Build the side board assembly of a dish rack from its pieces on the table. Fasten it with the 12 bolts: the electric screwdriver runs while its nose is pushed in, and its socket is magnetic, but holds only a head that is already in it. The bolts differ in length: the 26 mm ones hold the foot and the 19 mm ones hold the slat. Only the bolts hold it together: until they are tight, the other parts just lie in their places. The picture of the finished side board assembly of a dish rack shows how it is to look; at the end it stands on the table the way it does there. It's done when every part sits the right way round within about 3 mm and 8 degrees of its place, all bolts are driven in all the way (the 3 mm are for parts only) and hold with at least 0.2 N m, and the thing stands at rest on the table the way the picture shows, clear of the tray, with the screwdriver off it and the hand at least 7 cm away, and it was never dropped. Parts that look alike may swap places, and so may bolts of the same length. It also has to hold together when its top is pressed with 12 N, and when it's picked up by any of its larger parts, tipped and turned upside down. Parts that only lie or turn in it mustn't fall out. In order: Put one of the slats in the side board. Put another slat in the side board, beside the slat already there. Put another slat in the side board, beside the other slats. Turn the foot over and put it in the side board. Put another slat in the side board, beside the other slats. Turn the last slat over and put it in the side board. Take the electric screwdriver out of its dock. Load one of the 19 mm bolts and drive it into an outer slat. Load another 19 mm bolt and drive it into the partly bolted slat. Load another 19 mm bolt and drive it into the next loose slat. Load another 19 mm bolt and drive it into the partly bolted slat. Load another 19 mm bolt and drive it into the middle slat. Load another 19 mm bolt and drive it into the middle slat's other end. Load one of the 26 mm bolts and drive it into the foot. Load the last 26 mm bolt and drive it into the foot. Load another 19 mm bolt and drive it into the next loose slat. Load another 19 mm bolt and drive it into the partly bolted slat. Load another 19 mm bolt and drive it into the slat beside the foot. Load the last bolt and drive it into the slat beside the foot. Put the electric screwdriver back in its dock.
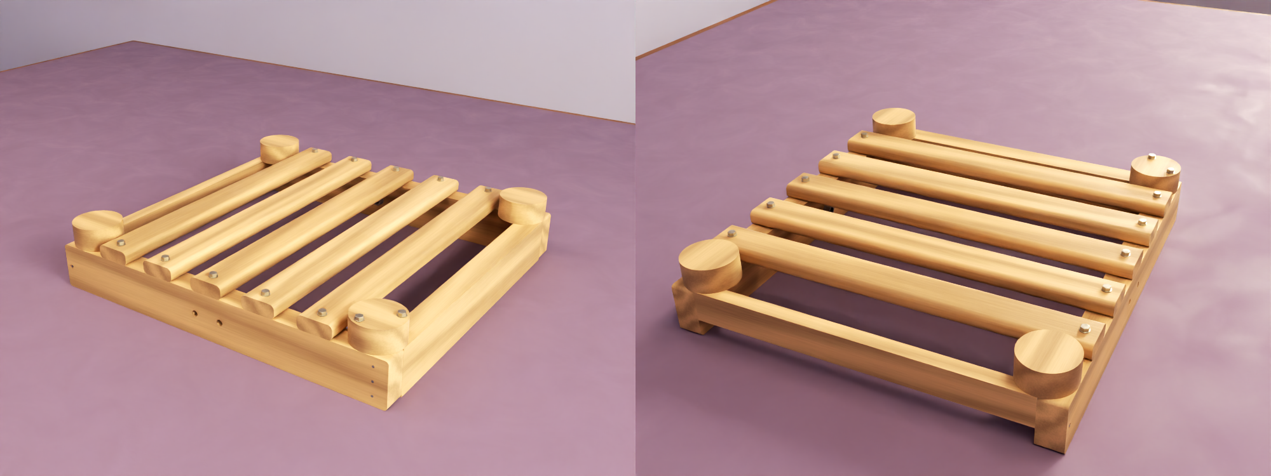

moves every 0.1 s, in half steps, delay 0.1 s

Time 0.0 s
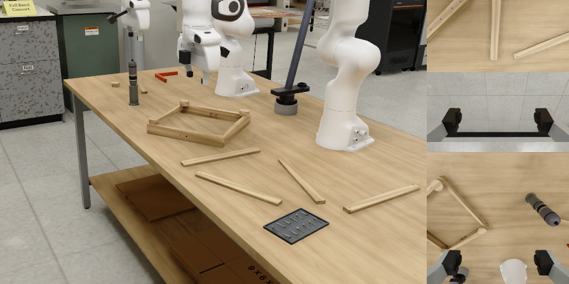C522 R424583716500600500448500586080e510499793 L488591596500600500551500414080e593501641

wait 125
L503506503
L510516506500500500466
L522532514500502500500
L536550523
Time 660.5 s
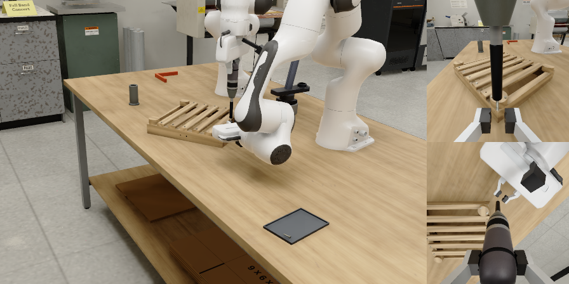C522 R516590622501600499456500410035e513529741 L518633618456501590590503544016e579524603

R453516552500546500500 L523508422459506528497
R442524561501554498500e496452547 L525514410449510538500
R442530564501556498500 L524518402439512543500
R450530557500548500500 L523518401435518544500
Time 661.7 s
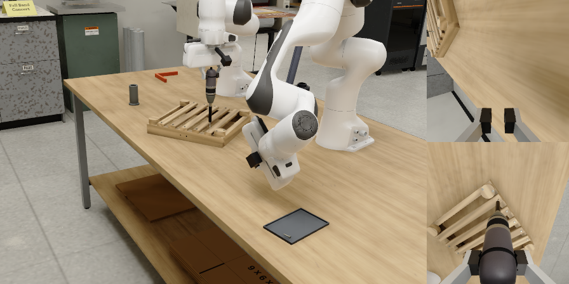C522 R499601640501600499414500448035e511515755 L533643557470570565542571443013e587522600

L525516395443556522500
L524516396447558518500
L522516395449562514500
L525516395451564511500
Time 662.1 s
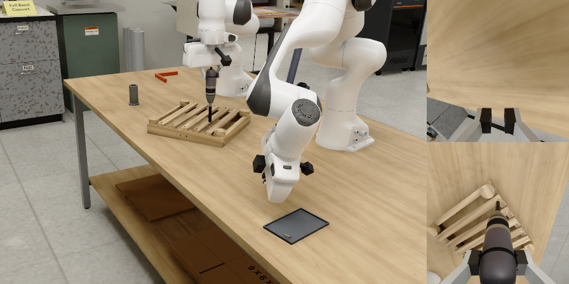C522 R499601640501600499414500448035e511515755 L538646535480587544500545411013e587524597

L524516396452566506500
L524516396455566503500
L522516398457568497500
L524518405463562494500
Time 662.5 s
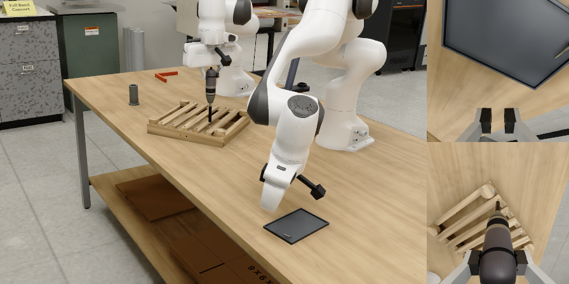C522 R499601640501600499414500448035e511515755 L543649513491598520453514413013e586529593

L518518421468552494500
L513518442478538494500
L505516467485524495500
L500512484491510498500
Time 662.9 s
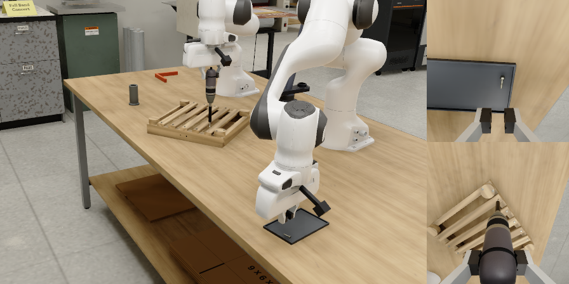C522 R499601640501600499414500448035e511515755 L547652497499600503426501433013e585536588

hold
L500502500
L500500500500500500500
L500500500
hold
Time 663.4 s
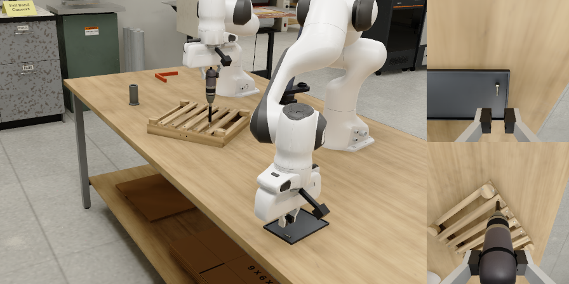C522 R499601640501600499414500448035e511515755 L547653496500600500424500435013e585537588

hold
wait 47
L500502500499500502500
R500502500 L501510498495500506500
R499508502 L504520495492502509500
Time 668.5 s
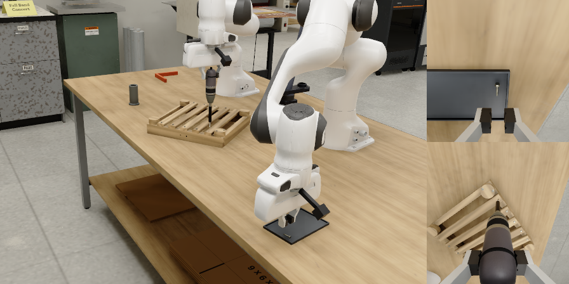C522 R499601640501600499414500448035e511515755 L547653496499600499424499435013e585537588

R497512503 L507528495491502511500
R496512505 L504528495492500509500
R497510503 L503520497495500506500
R499506502 L498512499
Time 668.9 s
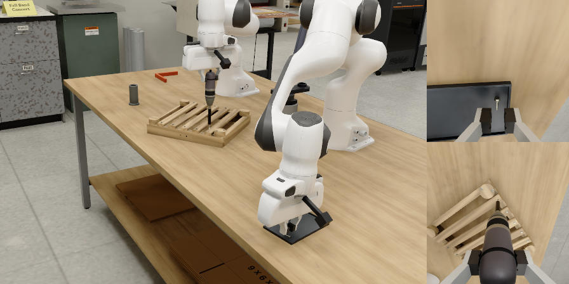C522 R498604641501600499414500448035e510516755 L548659495492599493424490436013e587539586

R500502500 L501508498
R500500500 L502508501
R500502500
L500502500
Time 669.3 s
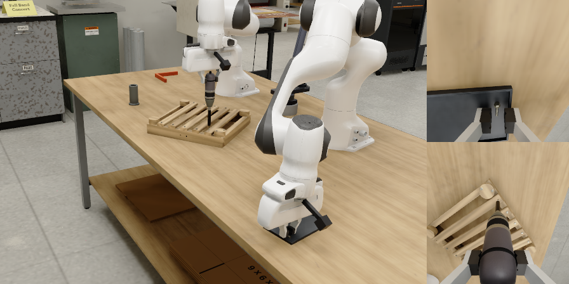C522 R498605641501600499414500448035e510516755 L548660495492599493424489436013e587540585

R500500500 L500502500
R500500500500504500500 L500502500
R500502500500516500500
R500502500500530500500
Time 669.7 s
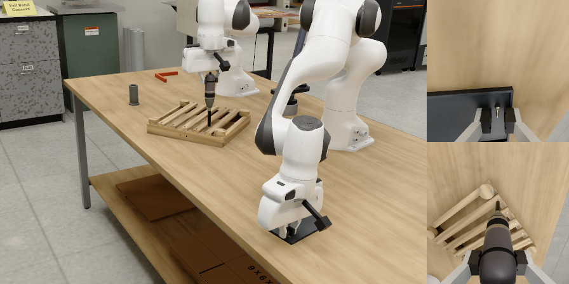C522 R498606641501600499413500451035e510516755 L548661495492599493424489436013e587540585

R500502500500536500500
R500502500500538500500
R501502498500538500500
R500500500500532500500
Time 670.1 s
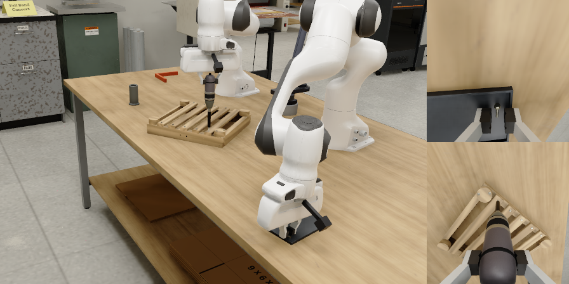C522 R498606641500600499402500479035e511516754 L548661495492599493424489436013e587540585

R500498500500518500500
hold
hold
R500498500500500500500
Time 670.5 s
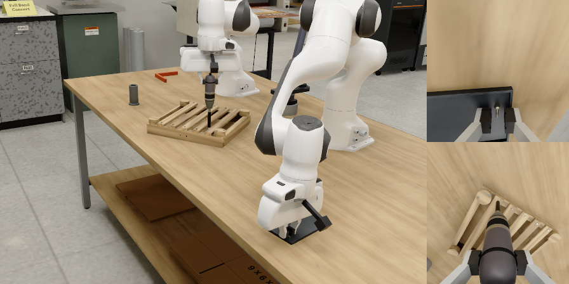C522 R498606641500600499401500487035e512516754 L548661495492599493424489436013e587540585

hold
hold
hold
hold
hold
hold
hold
hold
hold
hold
L500502500
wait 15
L500500500500500500494
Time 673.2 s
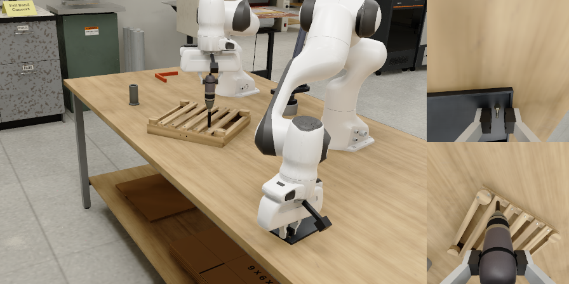C522 R498606641500600499401500487035e512516754 L548661495492599493424489436013e587540585

hold
hold
L500500500500500500497
hold
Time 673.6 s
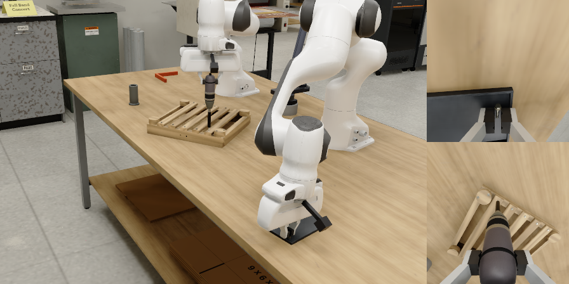C522 R498606641500600499401500487035e512516754 L548661495492599493424489436006e587540585

hold
L500500500500500500508
hold
hold
L502500501
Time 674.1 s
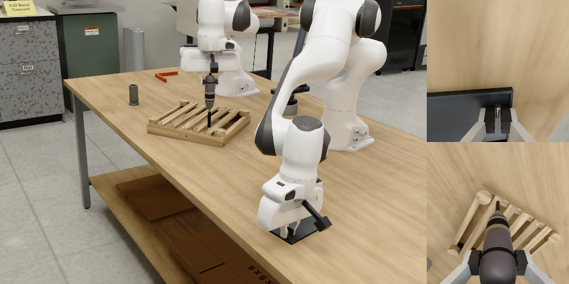C522 R498606641500600499401500487035e512516754 L548661495492599493424489436006e587540585

L505500504
L507500504
L507500504
hold
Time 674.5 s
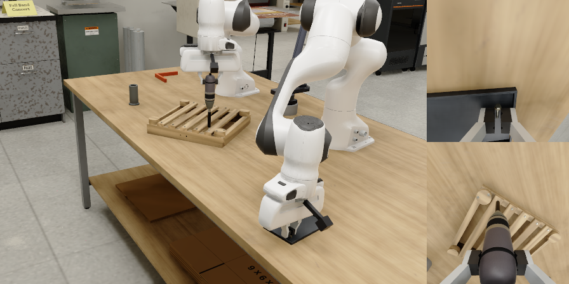C522 R498606641500600499401500487035e512516754 L549661496492599493423489436006e587540585

L500500503500500500514
L499500502500500500507
hold
hold
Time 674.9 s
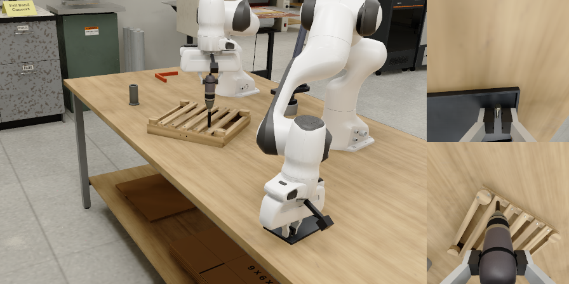C522 R498606641500600499401500487035e512516754 L549661496492599493424489436013e587539585

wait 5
L500500500501500498500
L499500502504500495500
L496500505508500491500
L495500506510500488500
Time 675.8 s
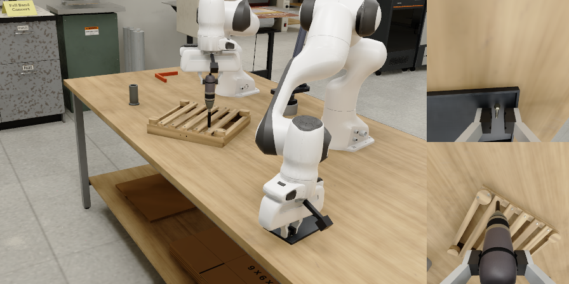C522 R498606641500600499401500487035e512516754 L549661497494600495423492436013e587540585

L496500505508500491500
L497500503504500495500
L500502500
hold
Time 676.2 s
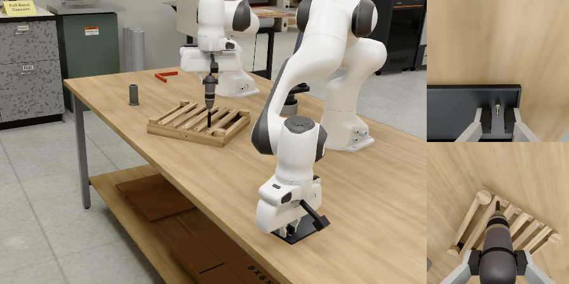C522 R498606641500600499401500487035e512516754 L548661497500600500423500436013e585541586

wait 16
L500502500
hold
hold
hold
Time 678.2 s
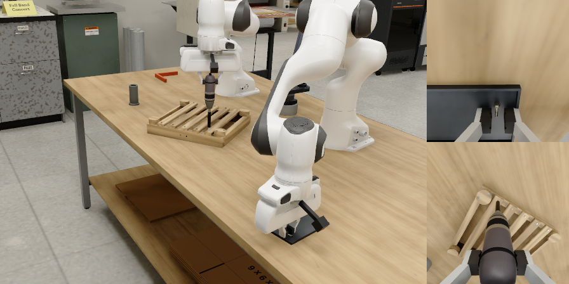C522 R498606641500600499401500487035e512516754 L548662497500600500423500436013e584541585

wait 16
R500500500
R500504500
R500506500
R500508500
R500508500
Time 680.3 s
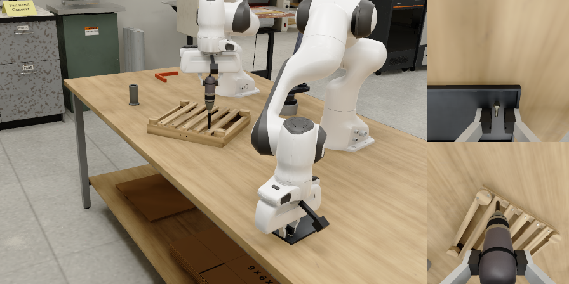C522 R498607641500600499401500487035e511516754 L548662497500600500423500436013e584541585

R500510500
R500508500
R502510501
R502512501
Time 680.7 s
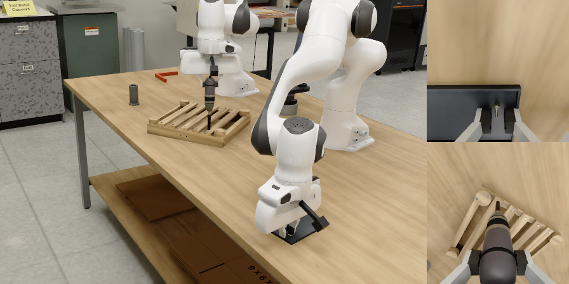C522 R498609641500600499401500487035e511517753 L548661497500600500423500436013e584541585

hold
R500510500
hold
hold
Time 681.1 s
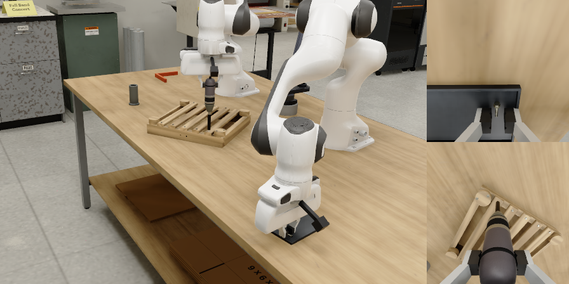C522 R498609641500600499401500487035e511517753 L548661497500600500423500436013e584541585

hold
hold
R502510501
hold
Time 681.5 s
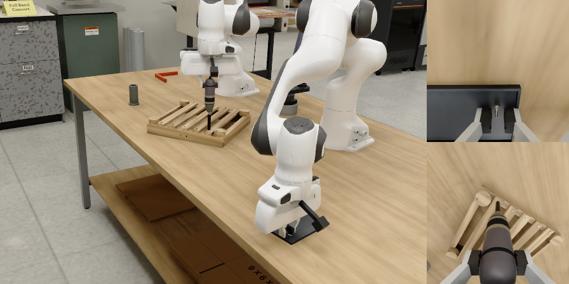C522 R498609641500600499401500487035e511517753 L548661497500600500423500436013e584541585

hold
hold
hold
hold
